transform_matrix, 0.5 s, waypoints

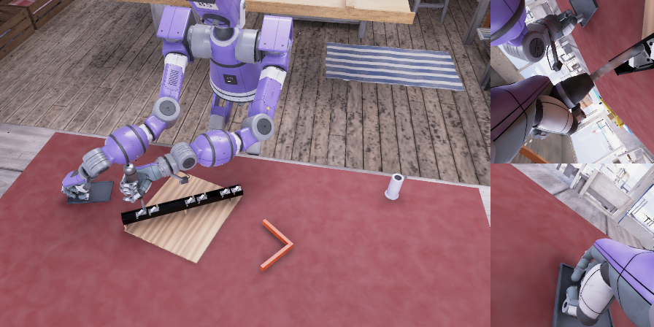R 623 -417 -1, 1 -6 -100, 1 -100 6, 3, tips 18 34 106, 19 61 108, 7 43 74, -10 40 66. L 730 -152 175, 98 -16 -14, 17 98 7, 0, tips 35 -63 103, 20 -36 70, 5 -35 69, -9 -32 64. Base. Camera 1408 366 1082, -70 -16 -70, -21 98 -1
right matrix: 1.000 0.013 0.010 0.623 0.013 -0.998 -0.059 -0.417 0.010 0.059 -0.998 -0.001; gripper: 0.003; thumb: 0.018 0.034 0.106; index: 0.019 0.061 0.108; middle: 0.007 0.043 0.074; ring: -0.010 0.040 0.066
left matrix: -0.127 0.170 0.977 0.730 0.088 0.983 -0.159 -0.152 -0.988 0.066 -0.140 0.175; gripper: 0.000; thumb: 0.035 -0.063 0.103; index: 0.020 -0.036 0.070; middle: 0.005 -0.035 0.069; ring: -0.009 -0.032 0.064
base: 0.000 0.000 0.000

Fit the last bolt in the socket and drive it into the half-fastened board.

right gripper: 0.000; thumb: 0.018 0.039 0.106; index: 0.020 0.052 0.108; middle: 0.007 0.044 0.074
left matrix: -0.125 0.168 0.978 0.730 0.090 0.984 -0.157 -0.151 -0.988 0.068 -0.138 0.170; thumb: 0.034 -0.066 0.102; index: 0.021 -0.044 0.057; middle: 0.006 -0.043 0.058; ring: -0.009 -0.044 0.054
